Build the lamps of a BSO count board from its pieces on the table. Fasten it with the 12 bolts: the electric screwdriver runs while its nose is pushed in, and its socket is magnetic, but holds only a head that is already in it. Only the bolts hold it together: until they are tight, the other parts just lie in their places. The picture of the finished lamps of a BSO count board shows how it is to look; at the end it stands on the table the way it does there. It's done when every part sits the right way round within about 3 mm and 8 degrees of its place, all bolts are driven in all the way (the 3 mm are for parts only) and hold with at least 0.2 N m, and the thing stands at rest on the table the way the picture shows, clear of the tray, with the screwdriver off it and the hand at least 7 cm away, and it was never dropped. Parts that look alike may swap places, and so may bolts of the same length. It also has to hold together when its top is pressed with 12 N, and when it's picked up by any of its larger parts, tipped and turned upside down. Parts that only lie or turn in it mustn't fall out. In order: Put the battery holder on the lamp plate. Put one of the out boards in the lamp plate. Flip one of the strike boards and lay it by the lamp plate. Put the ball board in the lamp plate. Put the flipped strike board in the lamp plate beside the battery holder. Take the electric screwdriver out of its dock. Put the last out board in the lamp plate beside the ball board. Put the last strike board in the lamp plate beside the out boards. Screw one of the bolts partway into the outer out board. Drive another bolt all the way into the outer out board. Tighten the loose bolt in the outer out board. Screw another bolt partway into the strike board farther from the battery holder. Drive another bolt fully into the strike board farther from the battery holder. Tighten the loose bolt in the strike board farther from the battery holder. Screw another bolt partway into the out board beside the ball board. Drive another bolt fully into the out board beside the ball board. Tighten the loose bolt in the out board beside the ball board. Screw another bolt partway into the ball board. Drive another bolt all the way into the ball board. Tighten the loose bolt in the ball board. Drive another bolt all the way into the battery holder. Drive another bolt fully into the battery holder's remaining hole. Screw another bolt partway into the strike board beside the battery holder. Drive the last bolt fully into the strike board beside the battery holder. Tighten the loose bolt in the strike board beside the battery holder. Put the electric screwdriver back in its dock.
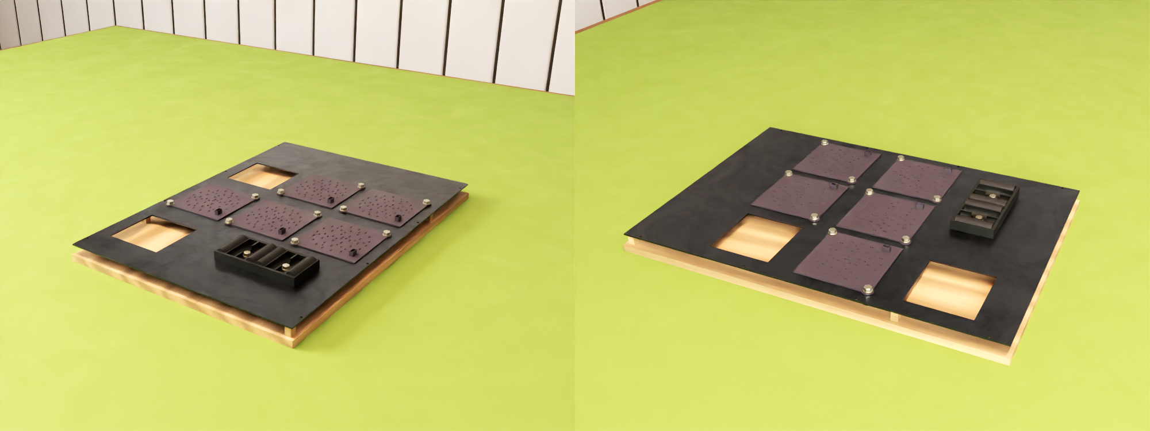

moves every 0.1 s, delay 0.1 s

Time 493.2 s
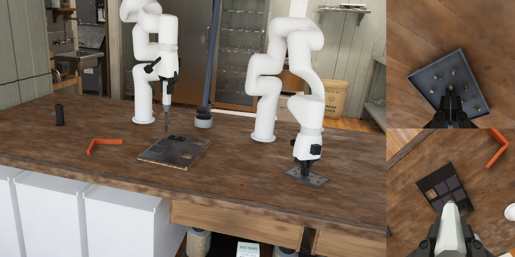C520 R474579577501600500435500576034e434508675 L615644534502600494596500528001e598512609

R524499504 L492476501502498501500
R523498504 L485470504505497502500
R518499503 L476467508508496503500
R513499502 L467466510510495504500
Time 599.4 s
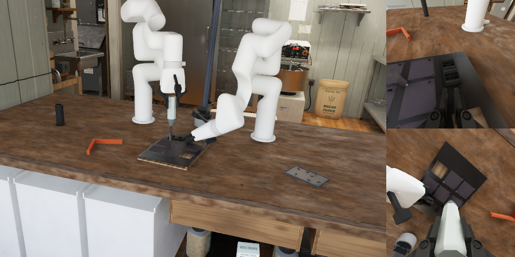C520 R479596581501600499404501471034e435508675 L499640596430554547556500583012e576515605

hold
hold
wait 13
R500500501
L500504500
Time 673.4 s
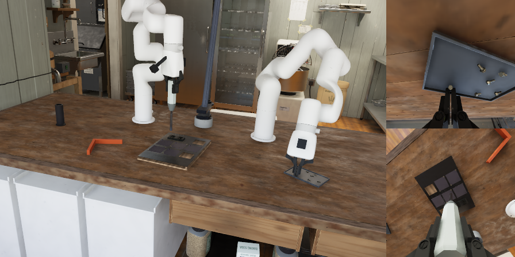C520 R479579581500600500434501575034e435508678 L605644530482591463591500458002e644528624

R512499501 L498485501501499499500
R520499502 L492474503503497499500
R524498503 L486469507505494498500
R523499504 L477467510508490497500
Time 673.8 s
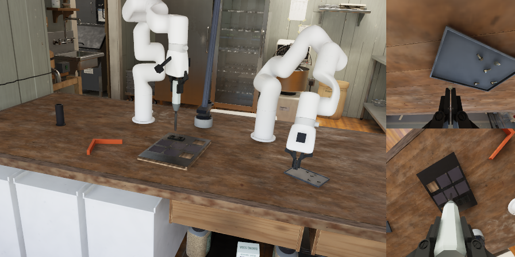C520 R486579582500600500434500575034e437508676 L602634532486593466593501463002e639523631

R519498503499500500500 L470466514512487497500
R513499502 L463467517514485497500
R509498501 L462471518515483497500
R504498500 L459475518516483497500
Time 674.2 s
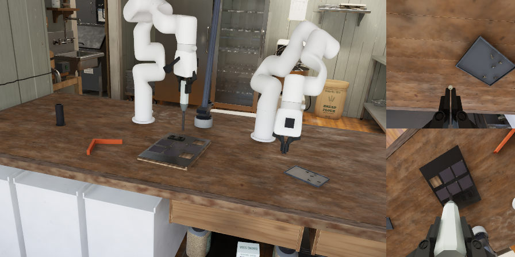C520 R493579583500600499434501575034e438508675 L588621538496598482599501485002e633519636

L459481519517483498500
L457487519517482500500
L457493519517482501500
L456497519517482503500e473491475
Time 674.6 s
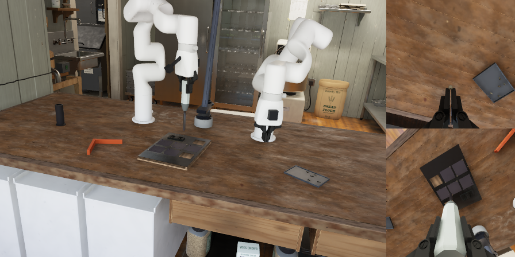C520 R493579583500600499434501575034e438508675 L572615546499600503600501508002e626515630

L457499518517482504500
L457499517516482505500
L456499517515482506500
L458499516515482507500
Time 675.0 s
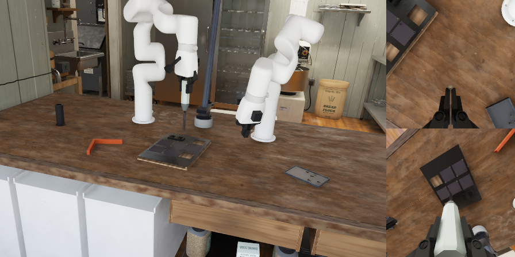C520 R493579583500600499434501575034e438508675 L551615555488595528593500537002e611511620

L456500516515482508500e476498489
L457503516514482509500
L458507516513482510500
L457513515512482511500e496504483
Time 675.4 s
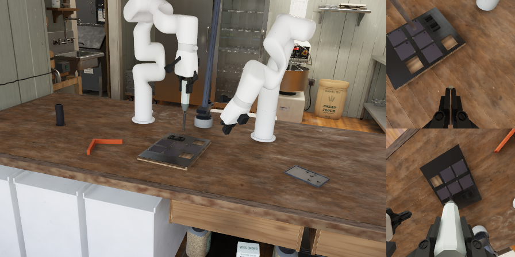C520 R493579583500600499434501575034e438508675 L532616563468585542580500560002e601510616

L457518514511481512500
L458524515511481512500
L459528515510482512500
L463528515508485511500e516525457
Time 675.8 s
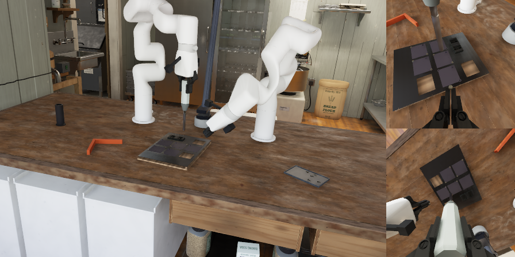C520 R493579583500600499434501575034e438508675 L514625570443570544562500579002e608517600

L467523514505488508500
L473516512503491505500
L479511511501494503500
L484506509500497502500
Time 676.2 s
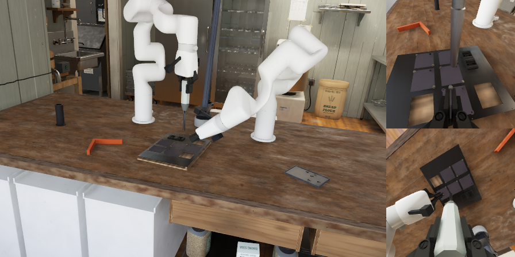C520 R493579583500600499434501575034e438508675 L502632576432561541551500586002e611526587

L488502506
L494501502
hold
hold
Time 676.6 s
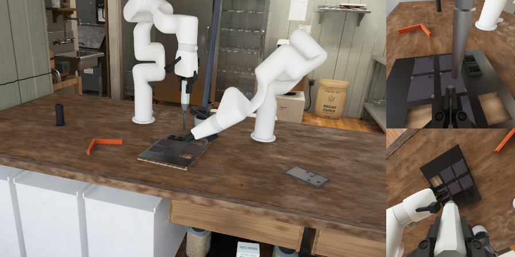C520 R493579583500600499434501575034e438508675 L498633578431561540550500586002e610527584

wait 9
R501501498
R503505494
R504507492
R503506494
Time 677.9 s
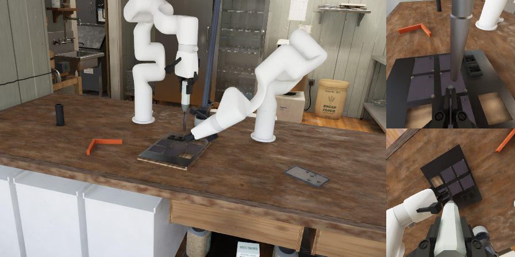C520 R494581581500600499434501575034e439508672 L498633578431561540550500586002e610527584

R502503497
R501502499
R500502500
hold
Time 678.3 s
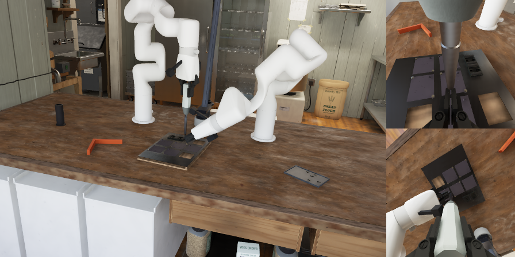C520 R494582580500600499434501575034e440508672 L498633578431561540550500586002e610527584

hold
R500499499
R500499500
hold
R500499501
R500499501
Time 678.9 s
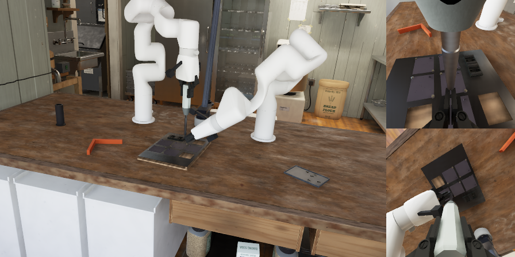C520 R494583580500600499434501576034e440508672 L498633578431561540550500586002e610527584

R499499501
R499499500
R499500499
R500500498
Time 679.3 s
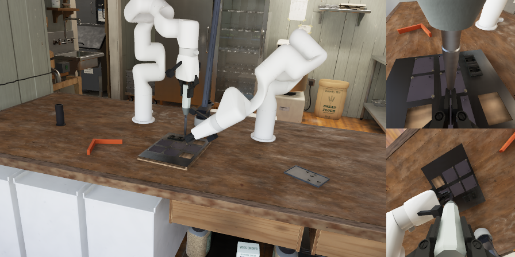C520 R494583580501600499434501575034e439508672 L498633578431561540550500586002e610527584

L500499500
R501499499
R501500501
hold
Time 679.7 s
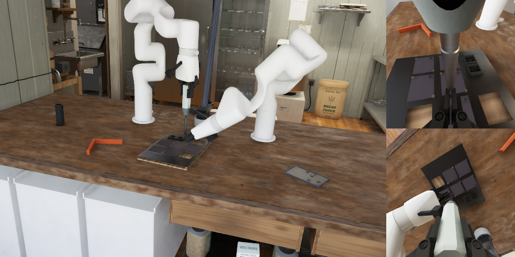C520 R494583580501600499434501576034e440508671 L498633578431561540550500587002e610527585

R500500502
R499500501
R499500500
hold
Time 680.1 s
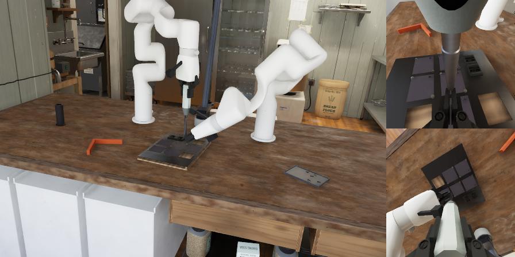C520 R494583580500600499434501575034e440508672 L498633578431561540550500586002e610527585

hold
hold
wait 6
R500500500500498500500
R500500500500496500500
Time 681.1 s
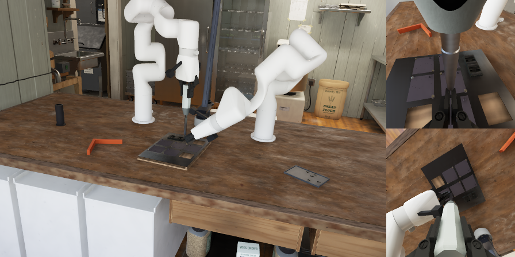C520 R494583580501600499434501575034e440508672 L498633578432561540550500586002e610527585

R500499500500492500500
R500499500500486500500
R500499500500483500500
R500499500500482500500
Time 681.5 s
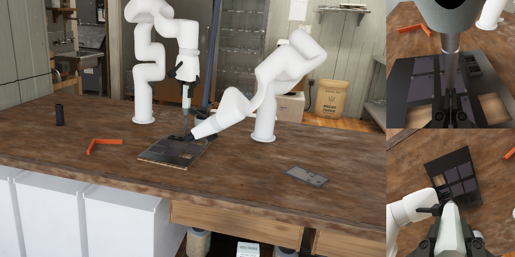C520 R494583580501600499421501561034e440508672 L498633578431561540550500586002e610527585

R500500500500481500500
R500500500500480500500
R500500500500481500500
R500500499500481500500
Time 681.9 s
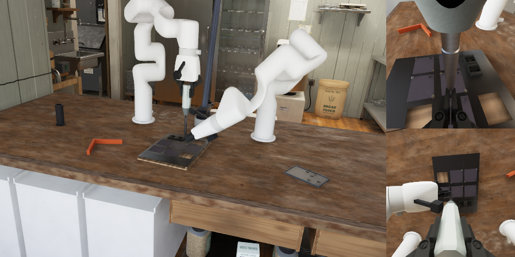C520 R494583580501600499407501535034e440508672 L498633578431561540550500586002e610527585

R500500499500481500500
R500500500500481500500
R500499500500481500500
R500499500500481500500
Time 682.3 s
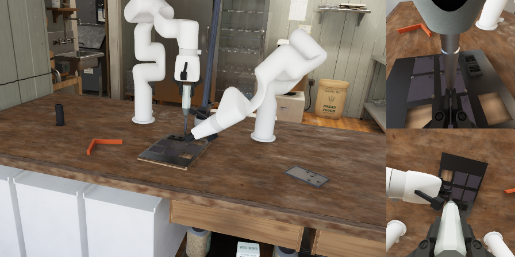C520 R494583580501600500400501507034e440508671 L498632578431561540550500586002e610527585

R501498499500481500500
R501499500500483500500
R500499500500485500500
R500499500500487500500
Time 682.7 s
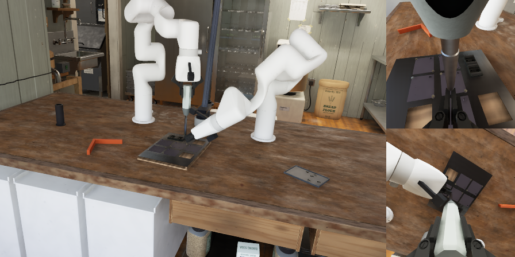C520 R494583580501600500402501481034e440508671 L498632578431561540550500586002e610527585

R500499500500490500500
R500500500500494500500
hold
hold
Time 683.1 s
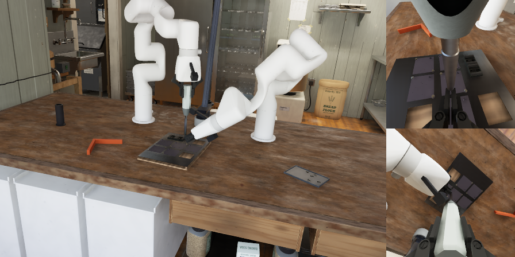C520 R494583580501600500404501471034e440508671 L498633578431561540550500586002e610527585

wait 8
L500500500500500500506
hold
hold
L500500500
hold
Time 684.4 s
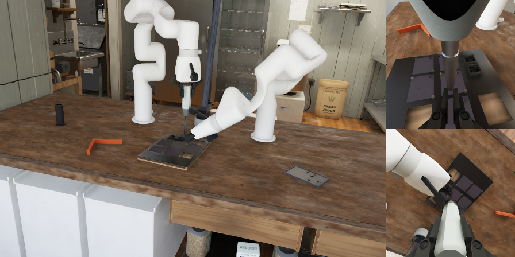C520 R494584580501600500404501471034e440508671 L498633578431561540550500586012e610527585

hold
hold
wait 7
L503501498
L509501494
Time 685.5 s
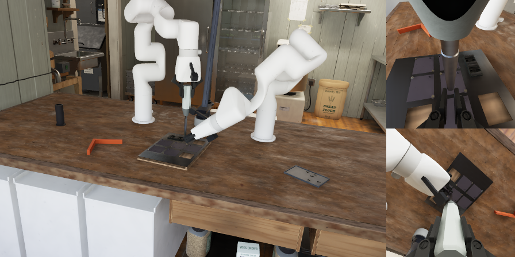C520 R494584580501600500404501471034e440508671 L498633578431561540550500586012e610527585

L515503488501497501500
L516505483501495502500
R501502498 L514507480501493503500e514508496
R501509494 L510508477502491504500
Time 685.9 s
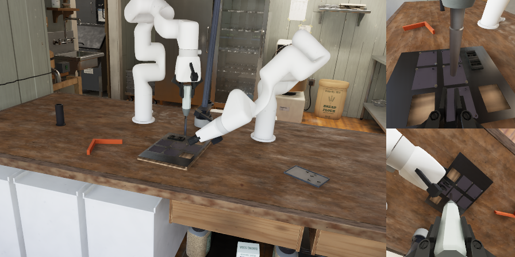C520 R494584579501600500404501471034e440508670 L504634572428559537546500589012e615529584

R501515491 L507508480502491504500
R500516490 L505508485501493503500
R500514492 L502507493501496501500
R500512494 L501507496
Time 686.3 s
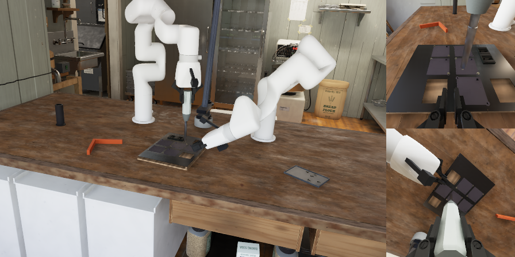C520 R495590576501600500404501471034e442509666 L507638565422555530535500594012e620535581

R500510497 L500505499
R501506498
R500504499
R500502500
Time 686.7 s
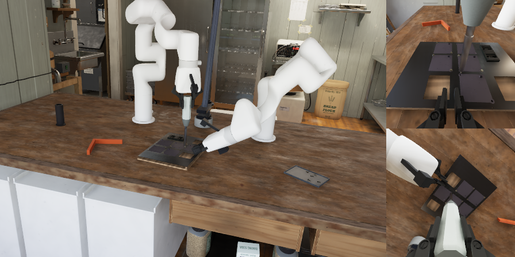C520 R495594574501600500404501471034e443509665 L507639564422555529534500594012e621536580

hold
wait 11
R500499500
R500501500 L500501500
R500502500 L500502500
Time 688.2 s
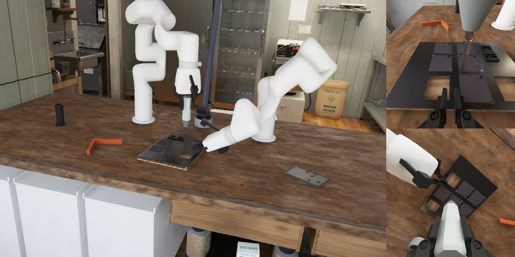C520 R495595574501600500404501471034e443509665 L507639564422555529534500594012e620536580

R500502500 L500502500
L500502500
R500500500 L500502500
hold
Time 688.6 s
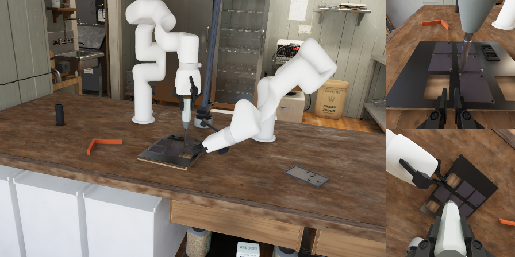C520 R495596574501600500404501471034e443509664 L507640564422555529535500594012e621537579

L500502500
R501499500
L500503500
R500499500
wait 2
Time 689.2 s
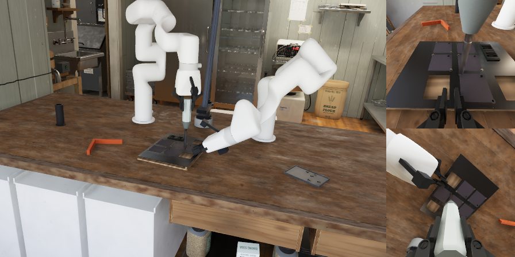C520 R495596574501600500404501471034e443509664 L507640564421555529535500594012e621537579

R500499500
R500500500
hold
hold
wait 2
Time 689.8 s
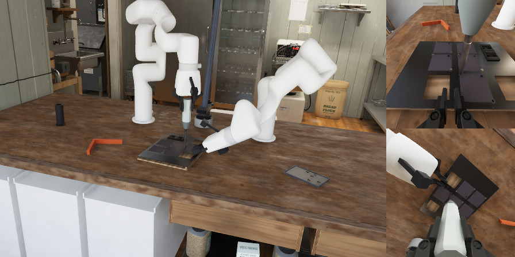C520 R495597574501600500404501471034e443509664 L507640564421555529535500594012e621537579

hold
hold
R500499500
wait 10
R500500500 L500504500
R500501499
hold
R500500499
R501499500
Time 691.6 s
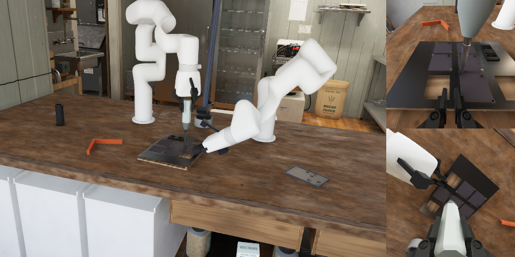C520 R495597574501600500404501471034e443509664 L507640564421554529535500594012e621537579

hold
R500500501
hold
hold
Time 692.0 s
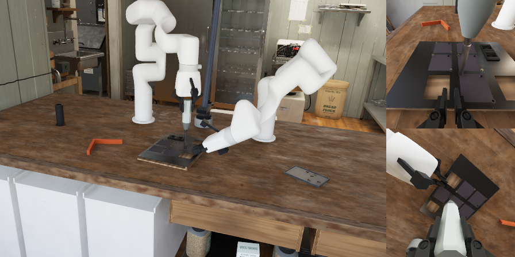C520 R495597574501600500404501471034e443509664 L507640564421554529535500594012e621537579

R499500499
hold
R500500500
R500501500499500500500
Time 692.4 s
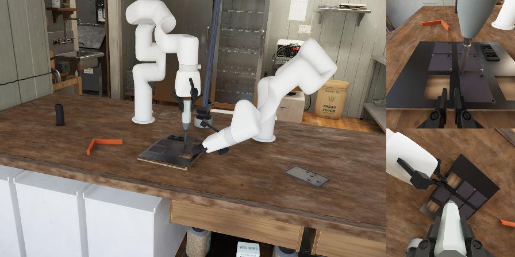C520 R495597574501600501404501471034e443509664 L507640564421554529535500594012e621537579

hold
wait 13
R500502500
R500503500 L500503500
R500504500
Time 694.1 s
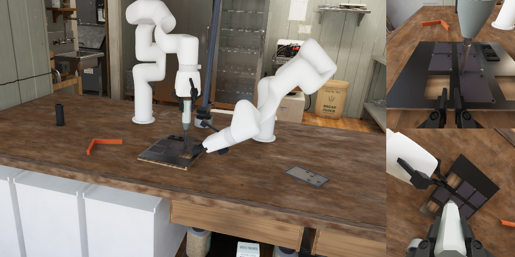C520 R495598574501600500404501471034e443509664 L507640564421554529535500594012e621537579

R500504500
R500504500
R500504500
hold
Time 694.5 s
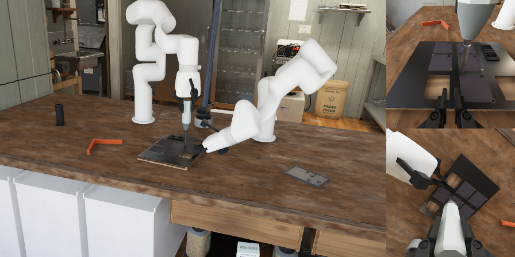C520 R495598574501600500404501471034e443509664 L507640564421555529535500594012e621537579

hold
hold
hold
hold
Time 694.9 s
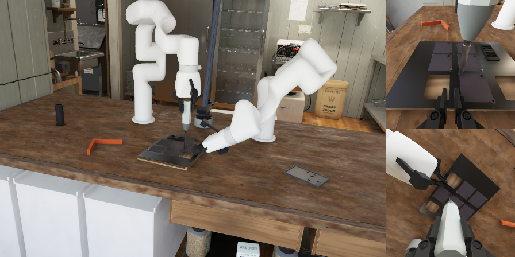C520 R495598574501600500404501471034e443509664 L507640564421555529535500594012e621537579

hold
hold
hold
hold
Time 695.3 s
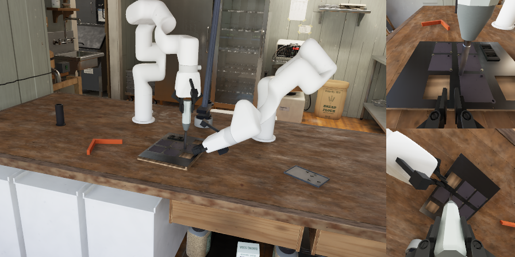C520 R495598574501600500404501471034e443509664 L507640564421555529535500594012e621537579

R500502500
R500501500
R500500500
R500500500
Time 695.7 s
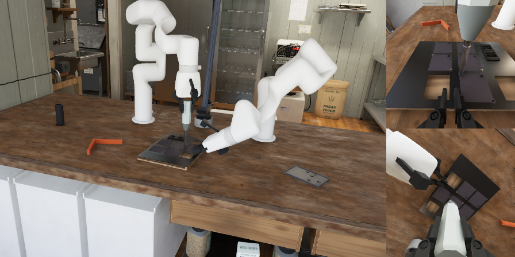C520 R495598574501600500404501471034e443509664 L507640564421555529535500594012e621537579

R500500500
hold
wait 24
R500499500
R500497500
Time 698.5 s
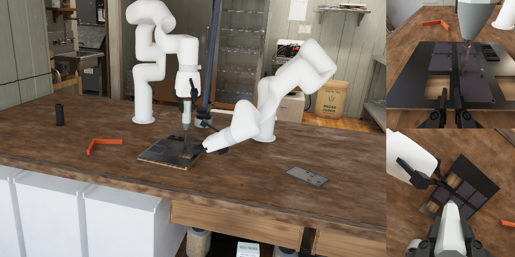C520 R495598574501600500404501471034e443509664 L507640564421555529535500594012e621537579

R500496500
R501494499
R501492499
R501491499
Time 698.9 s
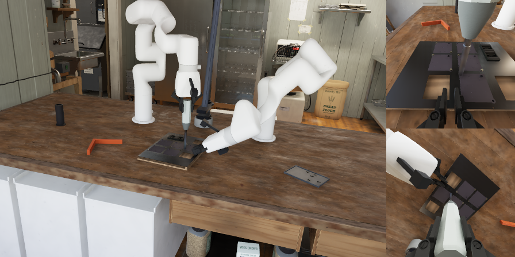C520 R495597574501600500404501471034e443509665 L507640564421555529535500594012e621537579

R500493500
R500491500 L502500499
R500484500 L508492497
R500480500 L515483495500500500503
